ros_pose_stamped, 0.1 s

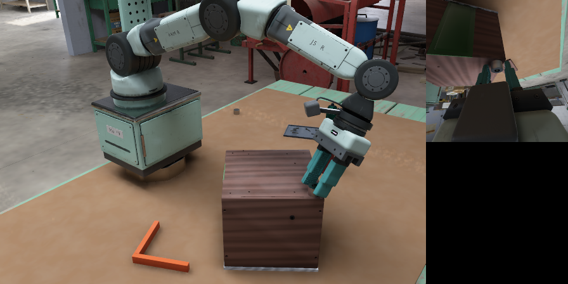R 598 -85 208, -24 -42 -88, 87 -50 0, 34. Camera 890 -694 634, -61 66 -45, 75 66 -4
pose: {position: {x: 0.5977, y: -0.0851, z: 0.2078}, orientation: {x: 0.838, y: 0.485, z: -0.216, w: 0.124}}
gripper: {position: 0.0338}

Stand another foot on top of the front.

pose: {position: {x: 0.5973, y: -0.0849, z: 0.2219}, orientation: {x: 0.838, y: 0.485, z: -0.216, w: 0.124}}
gripper: {position: 0.0400}
